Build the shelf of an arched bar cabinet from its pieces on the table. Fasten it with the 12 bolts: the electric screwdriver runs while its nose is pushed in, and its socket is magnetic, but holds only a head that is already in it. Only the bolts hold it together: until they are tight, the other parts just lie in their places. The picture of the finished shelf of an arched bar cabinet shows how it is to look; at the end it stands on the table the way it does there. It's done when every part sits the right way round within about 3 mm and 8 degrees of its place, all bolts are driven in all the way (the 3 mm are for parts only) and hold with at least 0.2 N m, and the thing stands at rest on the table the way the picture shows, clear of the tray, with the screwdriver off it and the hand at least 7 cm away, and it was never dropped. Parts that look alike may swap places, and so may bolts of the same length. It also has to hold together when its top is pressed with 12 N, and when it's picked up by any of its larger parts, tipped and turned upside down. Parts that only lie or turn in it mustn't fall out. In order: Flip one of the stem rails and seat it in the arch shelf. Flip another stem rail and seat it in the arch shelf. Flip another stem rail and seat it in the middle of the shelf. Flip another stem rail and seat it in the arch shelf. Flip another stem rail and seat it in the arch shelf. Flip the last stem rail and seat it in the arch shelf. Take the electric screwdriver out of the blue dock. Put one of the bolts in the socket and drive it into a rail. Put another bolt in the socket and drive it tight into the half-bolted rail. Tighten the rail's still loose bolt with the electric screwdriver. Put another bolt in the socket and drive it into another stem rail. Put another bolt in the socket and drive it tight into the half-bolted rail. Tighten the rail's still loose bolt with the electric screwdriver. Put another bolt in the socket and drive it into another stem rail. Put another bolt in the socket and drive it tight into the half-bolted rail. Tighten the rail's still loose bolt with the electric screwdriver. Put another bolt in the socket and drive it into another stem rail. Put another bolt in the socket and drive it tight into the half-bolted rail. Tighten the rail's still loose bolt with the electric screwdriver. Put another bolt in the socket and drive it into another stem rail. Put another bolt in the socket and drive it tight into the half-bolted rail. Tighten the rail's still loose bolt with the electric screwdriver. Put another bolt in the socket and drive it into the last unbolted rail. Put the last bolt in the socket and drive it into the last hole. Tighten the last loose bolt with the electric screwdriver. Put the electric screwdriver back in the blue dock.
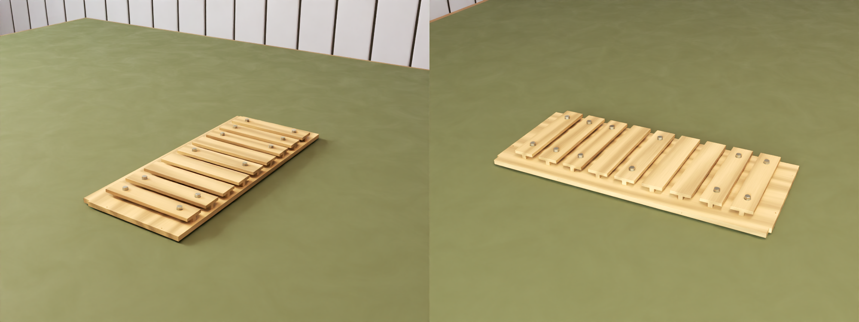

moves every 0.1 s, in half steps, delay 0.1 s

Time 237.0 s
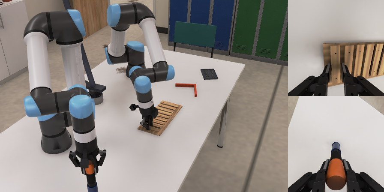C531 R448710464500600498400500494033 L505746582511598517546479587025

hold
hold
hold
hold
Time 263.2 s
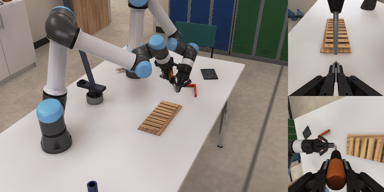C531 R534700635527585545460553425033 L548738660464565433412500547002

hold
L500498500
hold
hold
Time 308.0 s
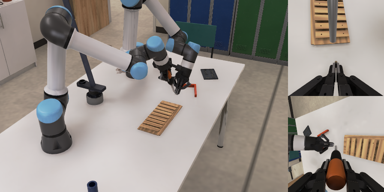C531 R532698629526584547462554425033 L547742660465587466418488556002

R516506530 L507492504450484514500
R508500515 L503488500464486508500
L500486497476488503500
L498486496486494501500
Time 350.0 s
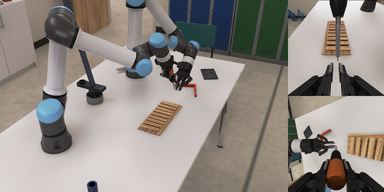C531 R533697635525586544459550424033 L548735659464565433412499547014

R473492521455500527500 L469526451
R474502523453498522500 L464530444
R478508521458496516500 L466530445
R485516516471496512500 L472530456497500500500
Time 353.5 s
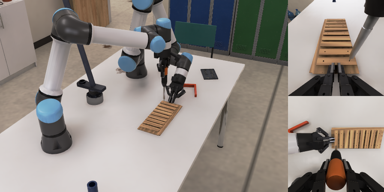C531 R526701641502600501453502412033 L537746643464565433412500547008

hold
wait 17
R500500500 L500504500
R499502501 L500506500
R497504500
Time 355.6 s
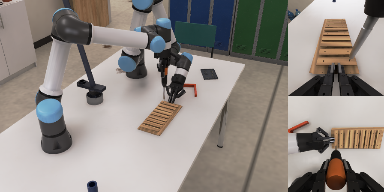C531 R526701641503600501453502412033 L537746643464565433412500547008

R497506500
R499508499
R500508500
R500506500
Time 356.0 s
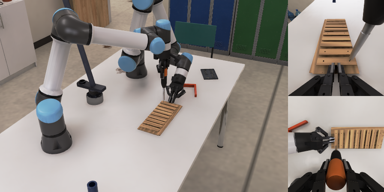C531 R526703641502600501453502412033 L537746643464564433412500547008

R499504501
R500504503
hold
R500500500
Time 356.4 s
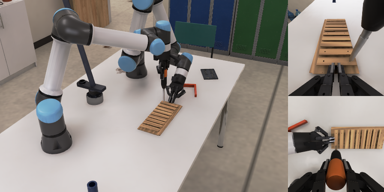C531 R526704641502600501453502412033 L537746643464564433412500547008

hold
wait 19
R501500499
hold
R501502499
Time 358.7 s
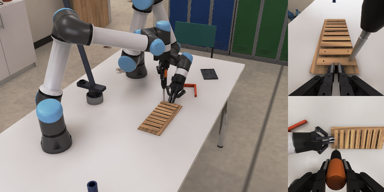C531 R526704641503600501453502412033 L537746643464564433412500547008

hold
R500502497
hold
R500502500
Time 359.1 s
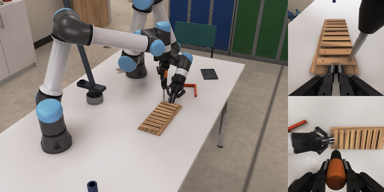C531 R526705641503600501453502412033 L537746643464564433412500547008

hold
R500502500
R500502500
R497502500
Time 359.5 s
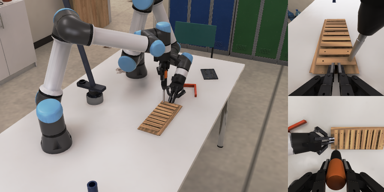C531 R526705641503600501453502412033 L537746643464564433412500547008

R493504502
R494504500
R498504496499500501500
R503502494
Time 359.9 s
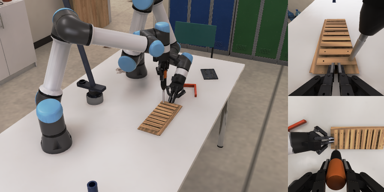C531 R525706641503600501453502412033 L537746643464564433412500547008

R505502497
R506502500
R504502504
R502502504
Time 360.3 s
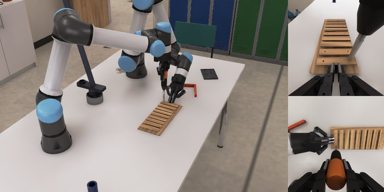C531 R526706641502600501453502412033 L537746643464564433412500547008

R500502506
R497502503
hold
R497502500
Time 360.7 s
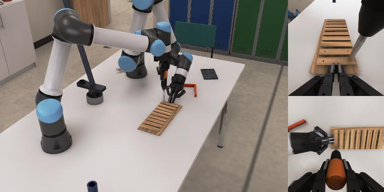C531 R526706641502600500453501412033 L537746643464564433412500547008

R499502499
R500502497
R501502496
R501502499
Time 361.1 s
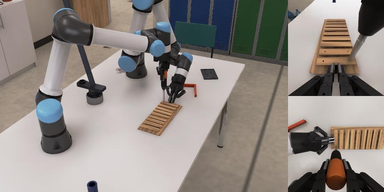C531 R526706641502600501453502412033 L537746643464564433412500547008

hold
R501504501
hold
R500504500
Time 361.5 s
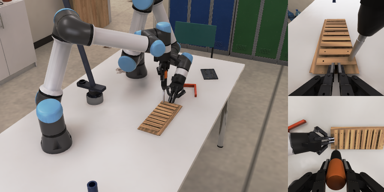C531 R526706641502600501453502412033 L537746643464564433412500547008

R500506500
hold
R500506500
R500506500
R500508500
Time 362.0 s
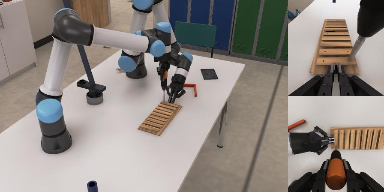C531 R526706641502600501453502412033 L537746643464564433412500547008

hold
R501508499
hold
hold
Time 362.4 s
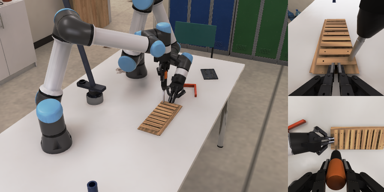C531 R526706641502600501453502412033 L537746643464564433412500547008

hold
R500506500
hold
hold
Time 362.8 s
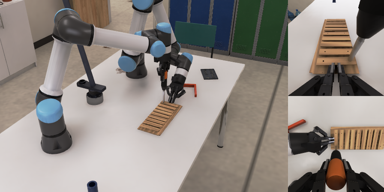C531 R526707641502600501453502412033 L537746643464564433412500547008

hold
hold
hold
hold
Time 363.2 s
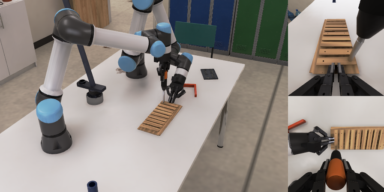C531 R526707641502600501453502412033 L537746643464564433412500547008

hold
hold
hold
hold
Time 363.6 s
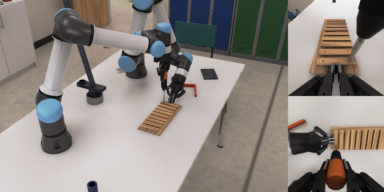C531 R526707641502600501453502412033 L537746643464564433412500547008

hold
hold
hold
hold
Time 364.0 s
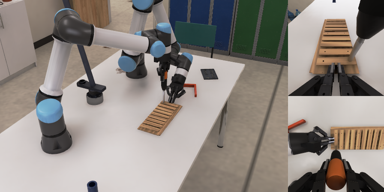C531 R526707641502600501453502412033 L537746643464564433412500547008

hold
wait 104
R500502500
R500496500
R500490500
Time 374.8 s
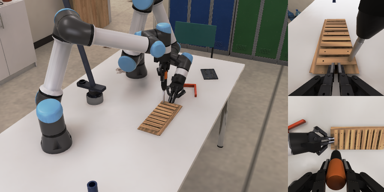C531 R526707641502600501453502412033 L537746643464564433412500547008

R500482500
R500474500
R500472500
R500480500
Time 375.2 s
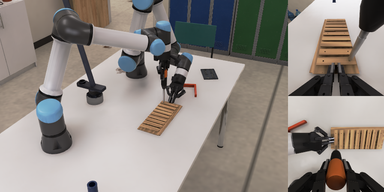C531 R526704641502600501453502412033 L537746643464564433412500547008

L499506499
L500502500
L499494501
L503482511
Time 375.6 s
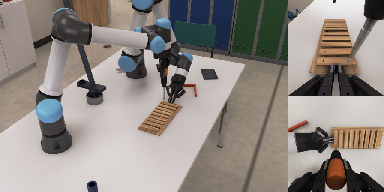C531 R526701641502600501453502412033 L537746643464565433412500547008

L511472521501500499500
L523470534502500491500
L535474550505502486500
L547480564507506480500
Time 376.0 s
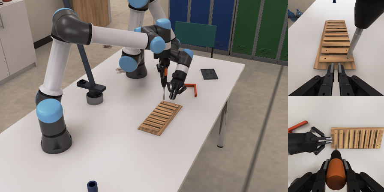C531 R526701641502600501453502412033 L540741647466566433412502547008

L558488573510508474500
L559496577513512471500
L562500580514514469500
L562502580517514472500
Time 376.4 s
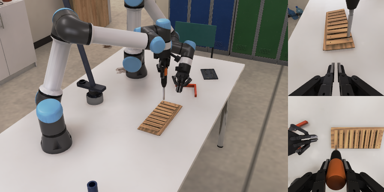C531 R526701641502600501453502412033 L551738662475575439416515552008

L562502580518516474500
L563498583518518474500
L561496584520520475500
L563498586523522478500
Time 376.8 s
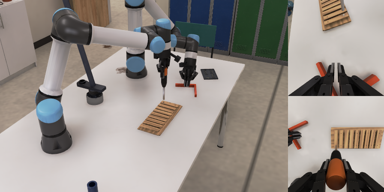C531 R526701641502600501453502412033 L565738679485585449427525564008

L565500583522524479500
L564502581523526480500
L561502584524526482500
L563500586525526484500
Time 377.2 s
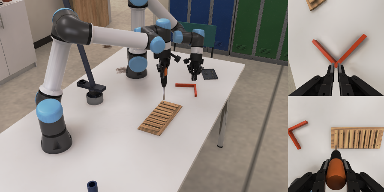C531 R526701641502600501453502412033 L579738697492593464444525579008

L563500583523526486500
L563500583525528487500
L561500582525530490500
L561502579524528492500
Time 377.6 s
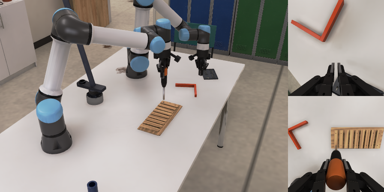C531 R526701641502600501453502412033 L592738715497598481463516591008

L558508576522526493500
L547514561518522495500
L535518545515516495500
L521518527511510497500
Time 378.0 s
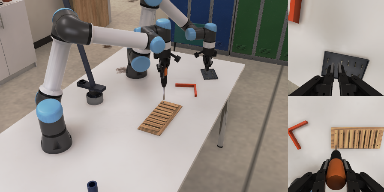C531 R526701641502600501453502412033 L604739730499600496482504598008

L511516512
L507510504
hold
L500500500
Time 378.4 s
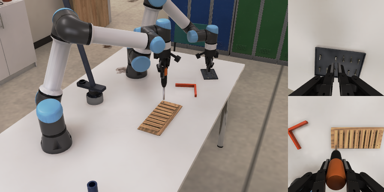C531 R526701641502600501453502412033 L607743734500600500486500599008

hold
hold
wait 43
L500504500500502500500
L501510499
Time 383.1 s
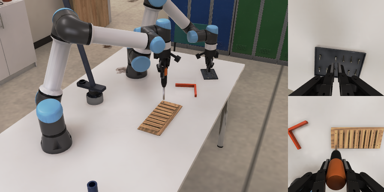C531 R526701641502600501453502412033 L607743734500600501486499599008

L501516499500504500500
L499520499500504500500
L499518499
L500514500
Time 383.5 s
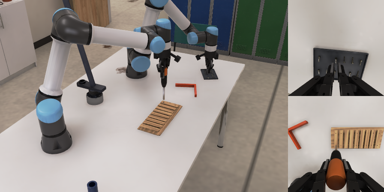C531 R526701641502600501453502412033 L607746734500600501489499599008

L500510500
L500508500
L499504499
L497502497
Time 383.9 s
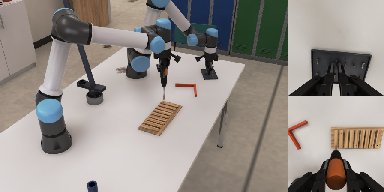C531 R526701641502600501453502412033 L607748734500600501489499599008

L496500496
L493500496
hold
L497502500
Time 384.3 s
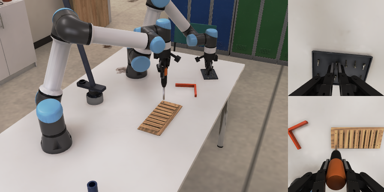C531 R526701641502600501453502412033 L606748733500600501489499599008

L500502500
hold
L500502500500502500495
hold
L500502500500500500494
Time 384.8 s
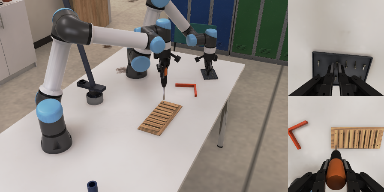C531 R526701641502600501453502412033 L606748733500600500489500599006

L500502500
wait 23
R503498500504500498500 L500500500
R511496494517502493500 L500494500
R519496488532504488500 L500486500
